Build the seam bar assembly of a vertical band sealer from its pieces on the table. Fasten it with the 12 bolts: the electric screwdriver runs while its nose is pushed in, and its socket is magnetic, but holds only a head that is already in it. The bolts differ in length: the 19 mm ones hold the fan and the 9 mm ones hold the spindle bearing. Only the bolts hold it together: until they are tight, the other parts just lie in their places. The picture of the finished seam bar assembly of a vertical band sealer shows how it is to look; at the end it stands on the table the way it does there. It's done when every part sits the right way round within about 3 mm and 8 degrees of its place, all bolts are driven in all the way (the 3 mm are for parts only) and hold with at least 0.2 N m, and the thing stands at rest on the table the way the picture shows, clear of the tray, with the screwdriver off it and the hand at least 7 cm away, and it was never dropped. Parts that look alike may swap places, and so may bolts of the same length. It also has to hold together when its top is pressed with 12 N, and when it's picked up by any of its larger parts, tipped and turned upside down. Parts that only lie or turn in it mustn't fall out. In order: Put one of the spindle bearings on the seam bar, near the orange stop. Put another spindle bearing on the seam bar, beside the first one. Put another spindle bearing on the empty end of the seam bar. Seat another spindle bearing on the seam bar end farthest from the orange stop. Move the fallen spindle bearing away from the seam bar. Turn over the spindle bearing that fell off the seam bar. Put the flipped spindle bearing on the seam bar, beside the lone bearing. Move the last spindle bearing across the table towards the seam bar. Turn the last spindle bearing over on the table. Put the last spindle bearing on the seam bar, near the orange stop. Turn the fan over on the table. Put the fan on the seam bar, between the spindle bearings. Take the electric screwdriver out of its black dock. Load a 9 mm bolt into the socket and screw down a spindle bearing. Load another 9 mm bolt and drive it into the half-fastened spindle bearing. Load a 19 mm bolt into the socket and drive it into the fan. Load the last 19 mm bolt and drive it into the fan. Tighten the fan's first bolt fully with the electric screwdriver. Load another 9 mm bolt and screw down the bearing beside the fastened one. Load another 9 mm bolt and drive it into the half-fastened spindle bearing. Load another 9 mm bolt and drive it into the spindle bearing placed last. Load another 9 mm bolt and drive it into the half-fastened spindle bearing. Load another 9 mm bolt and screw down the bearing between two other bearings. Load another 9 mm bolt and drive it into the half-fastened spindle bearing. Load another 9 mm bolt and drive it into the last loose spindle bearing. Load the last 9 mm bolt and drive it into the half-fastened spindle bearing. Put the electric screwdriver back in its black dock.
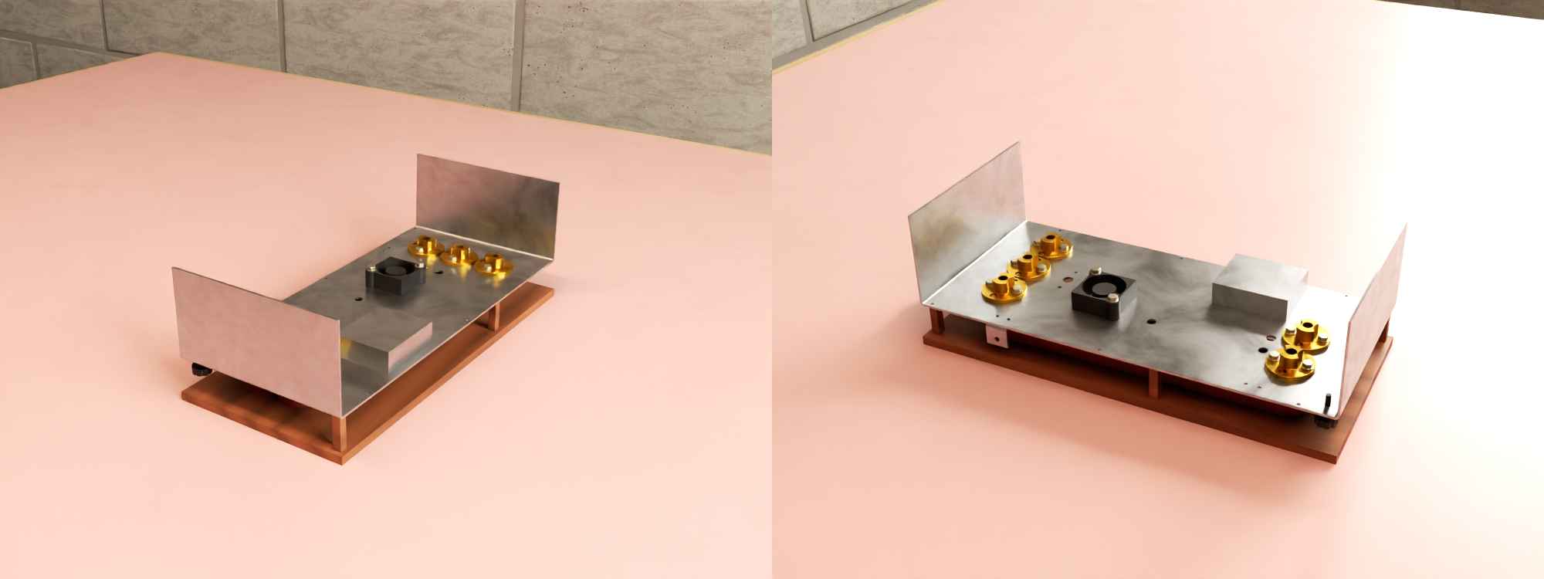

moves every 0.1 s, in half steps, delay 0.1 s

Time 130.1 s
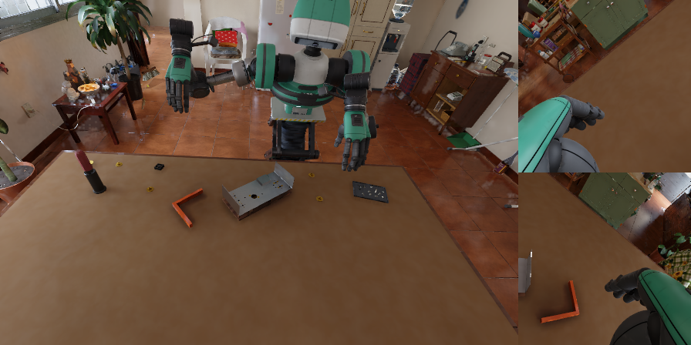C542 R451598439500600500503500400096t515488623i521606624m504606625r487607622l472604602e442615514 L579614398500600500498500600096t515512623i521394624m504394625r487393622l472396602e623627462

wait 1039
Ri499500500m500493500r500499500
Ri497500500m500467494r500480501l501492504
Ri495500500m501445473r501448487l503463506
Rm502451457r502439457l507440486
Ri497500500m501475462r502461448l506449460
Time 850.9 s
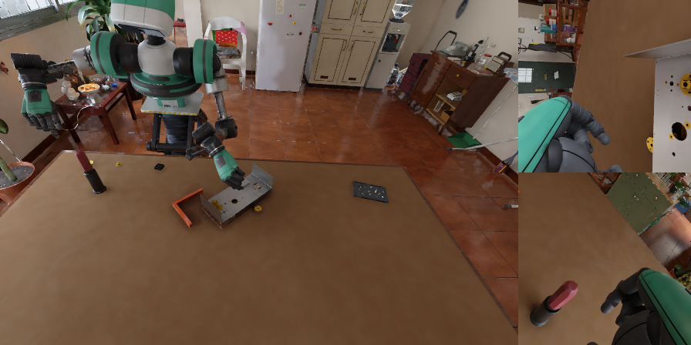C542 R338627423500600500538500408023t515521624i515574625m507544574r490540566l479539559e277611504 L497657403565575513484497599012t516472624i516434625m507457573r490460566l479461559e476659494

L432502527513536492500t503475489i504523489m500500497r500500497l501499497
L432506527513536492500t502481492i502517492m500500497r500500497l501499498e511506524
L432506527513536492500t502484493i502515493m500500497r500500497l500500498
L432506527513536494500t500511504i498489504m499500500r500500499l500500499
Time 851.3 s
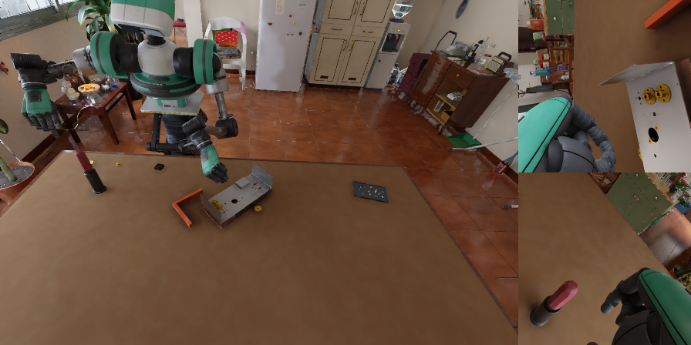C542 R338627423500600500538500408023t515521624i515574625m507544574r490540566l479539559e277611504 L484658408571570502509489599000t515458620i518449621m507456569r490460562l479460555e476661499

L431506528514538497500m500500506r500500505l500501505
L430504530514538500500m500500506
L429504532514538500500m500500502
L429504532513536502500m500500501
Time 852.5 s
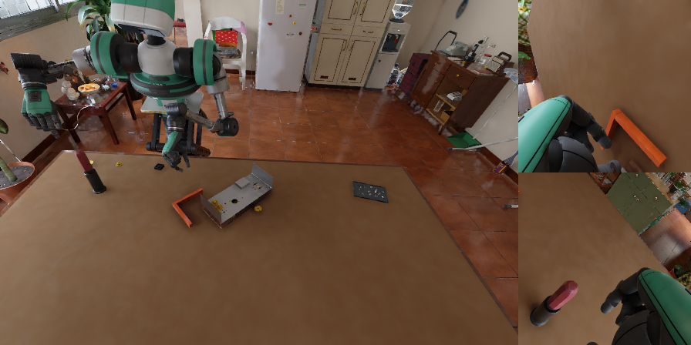C542 R338627423500600500538500408023t515521624i515574625m507544574r490540566l479539559e277611504 L440661424556575464576471558006t516469624i516438625m506457574r490460566l479461560e475664506

L432508527508538510500
L432508527507538512500
L430508526504538515500e487506513
L432512527502538516500
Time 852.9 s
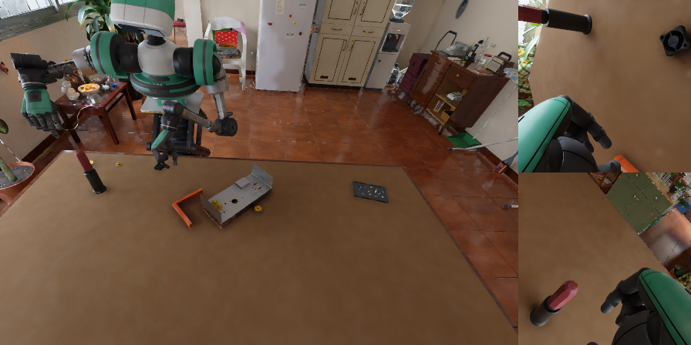C542 R338627423500600500538500408023t515521624i515574625m507544574r490540566l479539559e277611504 L425663429540580456590473535006t516469624i516438625m506457574r490460566l479461560e473664507

L433512528502538516500
L434514531503536514500
L432514530503536514500
L433514528500536514500
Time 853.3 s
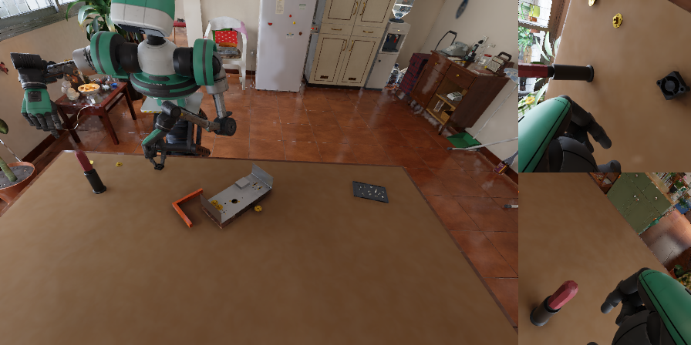C542 R338627423500600500538500408023t515521624i515574625m507544574r490540566l479539559e277611504 L410666435520584450598483509006t516469624i516438625m506457574r490460566l479461560e471665510

L435514529496538517500e497504515
L438514528493538517500
L439514527493536517500
L439516527494536516500
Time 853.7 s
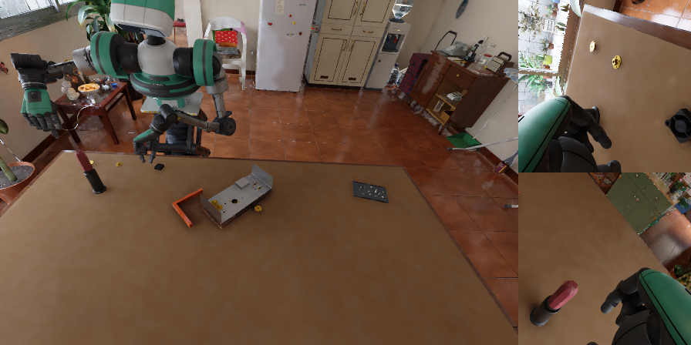C542 R338627423500600500538500408023t515521624i515574625m507544574r490540566l479539559e277611504 L396669440497584446598493484006t516469624i516438625m506457574r490460566l479461560e471666512

L437516526494536516500
L437516523492536516500e493500500
L437516523490536515500
L438514524487536516500
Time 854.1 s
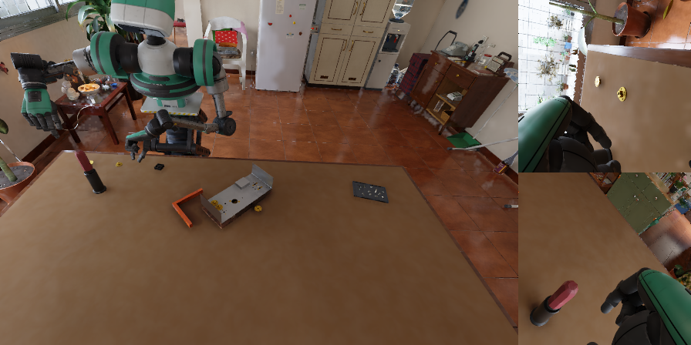C542 R338626423500600500538500408023t515521624i515574625m507544574r490540566l479539559e277611504 L383672445475580445592501460006t516469624i516438625m506457574r490460566l479461560e470666512

L440514525486534514500
L443514525483534515500
L443516525483534515500e487502491
L441520523484534513500
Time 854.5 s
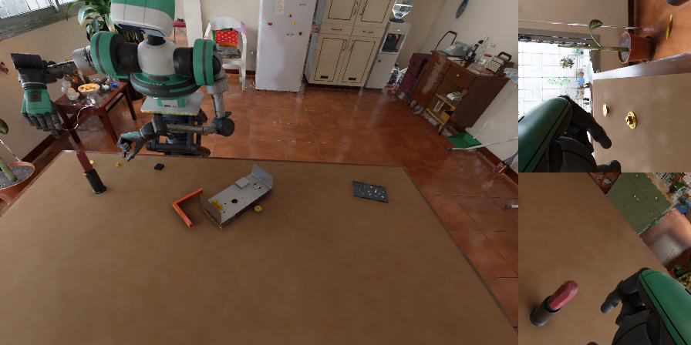C542 R338627423500600500538500408023t515521624i515574625m507544574r490540566l479539559e277611504 L370674450455571446579505439006t516469624i516438625m506457574r490460566l479461560e469666511

L445524521487532513500e493496474
L462528513492522509500e507490471
L483532508495510504500
L495520504498504503500
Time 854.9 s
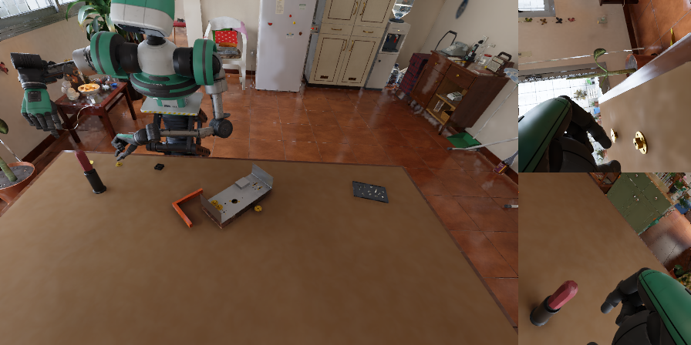C542 R338626423500600500538500408023t515521624i515574625m507544574r490540566l479539559e277611504 L358679454438562451565504424006t516469624i516438625m506457574r490460566l479461560e467665506

hold
hold
hold
hold
hold
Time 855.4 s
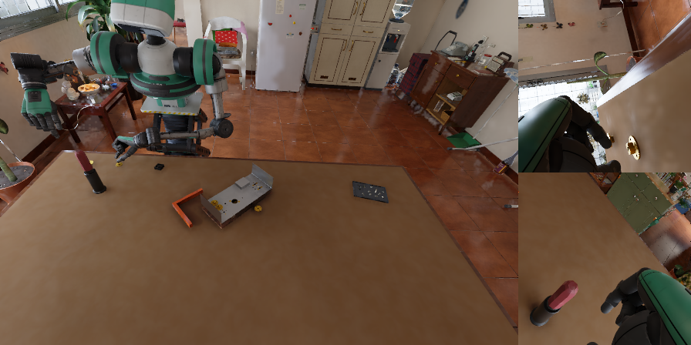C542 R338627423500600500538500408023t515521624i515574625m507544574r490540566l479539559e277611504 L358681455437560451563504423006t516469624i516438625m506457574r490460566l479461560e468665506

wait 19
L500504500
L497512501500502500500
L497518501
L498518499
L500514500
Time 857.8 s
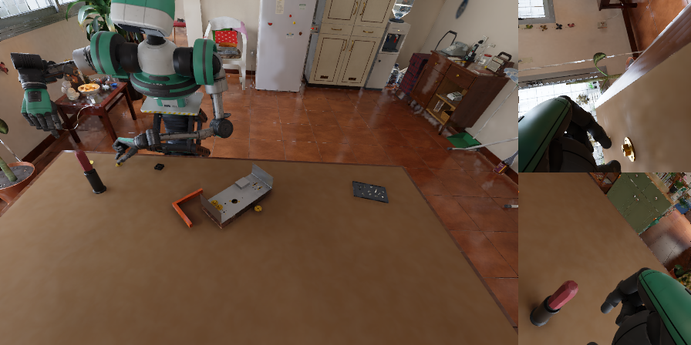C542 R338627423500600500538500408023t515521624i515574625m507544574r490540566l479539559e277611504 L357683455436560452563504422006t516469624i516438625m506457574r490460566l479461560e468665506

L499512502
L499508502
hold
L500502500
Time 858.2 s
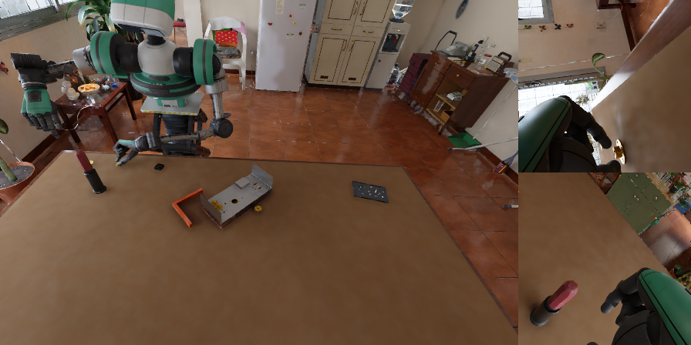C542 R338627423500600500538500408023t515521624i515574625m507544574r490540566l479539559e277611504 L357686455436560452563504422006t516469624i516438625m506457574r490460566l479461560e468665507

hold
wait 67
L499500502
L498502503
L498504503
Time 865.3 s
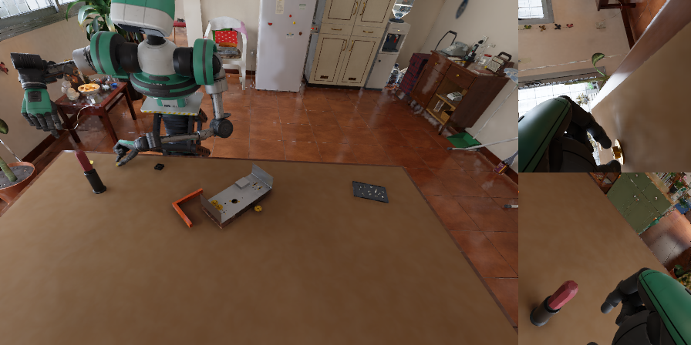C542 R338627423500600500538500408023t515521624i515574625m507544574r490540566l479539559e277611504 L357686455436560452563504422006t516469624i516438625m506457574r490460566l479461560e468665507

L499504502
L499504502
hold
L500502500
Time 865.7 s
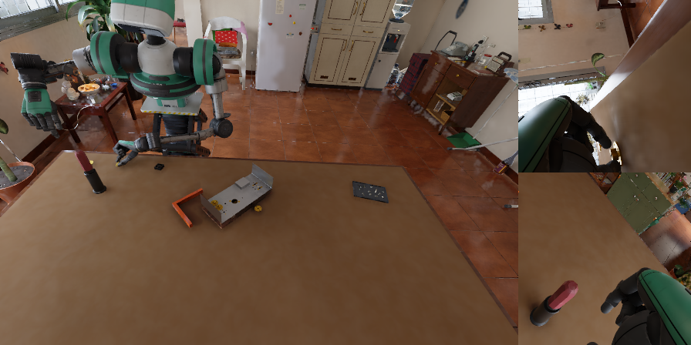C542 R338627423500600500538500408023t515521624i515574625m507544574r490540566l479539559e277611504 L357687455436560452563504422007t516469624i516438625m506457574r490460566l479461560e468665507

L500502500
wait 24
Lt501499500
hold
hold
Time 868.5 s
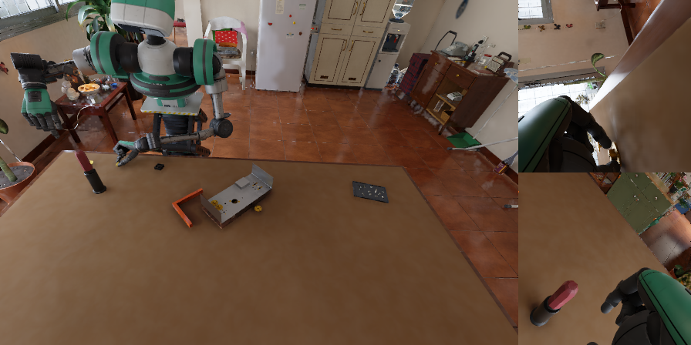C542 R338627423500600500538500408023t515521624i515574625m507544574r490540566l479539559e277611504 L357688455436560452563504422007t515469624i516438625m506457574r490460566l479461560e467665507

hold
hold
hold
hold
Lt501500500
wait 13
Lt502499500
hold
hold
hold
hold
Lt501500500
hold
hold
hold
L500502500
hold
L501502498t501496500i500502500
Lt500495500i500504500
Lt501500500
Lt501501500i501504500
Lt501496499i500502499
Lt502490498i501506498m500500498r500500499l500500498
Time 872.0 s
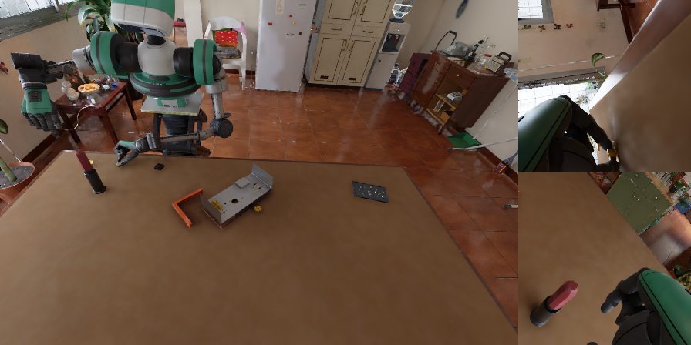C542 R338626423500600500538500408023t515521624i515574625m507544574r490540566l479539559e277611504 L357688455436560452563504422004t514468625i516441626m506457574r490460566l479461560e468665507

Lt502485496i502510496m500500497r500500497l500500497
Li502511496m500500497
Li502512496m500500497r500500497l501500497
Lm500500497r500500497
Lm500500497l500500498
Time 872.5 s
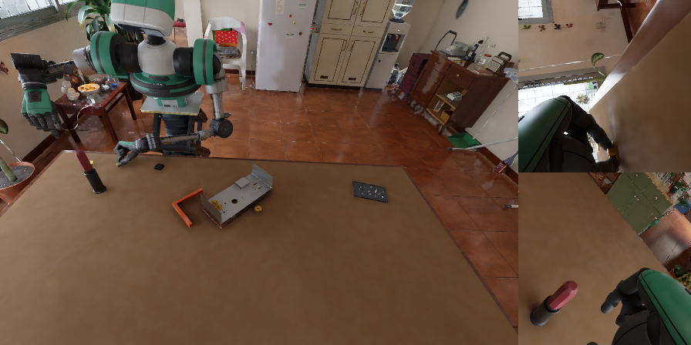C542 R338627423500600500538500408023t515521624i515574625m507544574r490540566l479539559e277611504 L357688455436560452563504422002t514465624i516441625m507456571r490460563l479461556e468665507

Lm500500497r500500497l500500498
Lm500500497l500500498
Lm500500497r500499497l500499498
Lm500500497
